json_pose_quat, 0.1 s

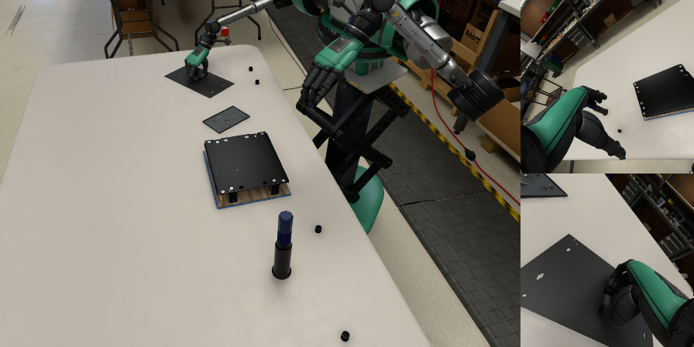R 420 -458 -2, 7 2 -100, 94 33 7, 6, tips 18 32 106, 18 63 108, 6 43 74, -9 40 66, -21 39 60. L 416 308 340, 0 0 -100, -100 0 0, 96, tips 15 12 123, 21 -106 124, 4 -106 125, -13 -107 122, -28 -104 102. Base. Camera 965 905 819, -39 -62 -68, -85 53 1
{"right": {"position": [0.420, -0.458, -0.002], "rotation": [0.021, 0.577, 0.816, 0.028], "gripper": 0.006, "thumb": [0.018, 0.032, 0.106], "index": [0.018, 0.063, 0.108], "middle": [0.006, 0.043, 0.074], "ring": [-0.009, 0.040, 0.066], "little": [-0.021, 0.039, 0.060]}, "left": {"position": [0.416, 0.308, 0.340], "rotation": [0.002, -0.708, 0.706, 0.000], "gripper": 0.096, "thumb": [0.015, 0.012, 0.123], "index": [0.021, -0.106, 0.124], "middle": [0.004, -0.106, 0.125], "ring": [-0.013, -0.107, 0.122], "little": [-0.028, -0.104, 0.102]}, "base": [0.000, 0.000, 0.000]}

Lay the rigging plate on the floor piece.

{"right": {"position": [0.421, -0.458, -0.004], "rotation": [0.021, 0.578, 0.815, 0.027], "gripper": 0.005, "thumb": [0.018, 0.034, 0.107], "index": [0.018, 0.062, 0.108], "ring": [-0.010, 0.040, 0.066], "little": [-0.021, 0.039, 0.059]}}
